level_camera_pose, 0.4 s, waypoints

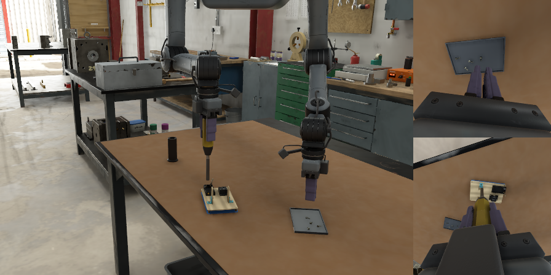R 6 346 1158, 0 100 1, -43 0 90, 32. L 321 513 1080, 3 100 -4, 38 2 92, 10. Base. Camera 594, 0 29 96, 100 -1 0
R501587539500600501457500590032 L580628520503600496538502592010 B500500500

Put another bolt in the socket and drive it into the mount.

R501586539500600501457500590000 L582641518507600499518500598010
